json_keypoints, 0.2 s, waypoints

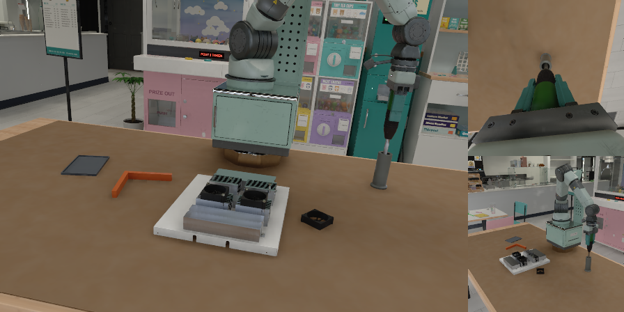R 103 396 216, 0 0 -100, -100 -2 0, 37. Camera 1210 152 428, -93 -17 -33, -20 98 7
{"arm": {"points": [102.4, 395.7, 336.4, 130.9, 396.3, 216.5, 74.1, 395.1, 216.4]}}

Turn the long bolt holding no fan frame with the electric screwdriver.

{"arm": {"points": [103.7, 396.2, 391.4, 113.9, 396.4, 271.5, 93.9, 396.1, 271.4]}}
